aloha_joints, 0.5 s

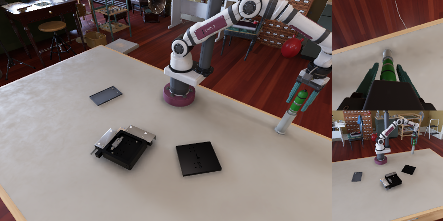R joints -99 45 66 -23 81 -83, -77 501 161, 0 1 -100, 36 93 1, 50. Camera 693 424 652, -59 -43 -68, -60 80 1
[-1.722, 0.791, 1.160, -0.403, 1.407, -1.450, 0.62]

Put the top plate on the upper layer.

[-1.675, 0.743, 1.247, -0.385, 1.358, -1.479, 0.62]
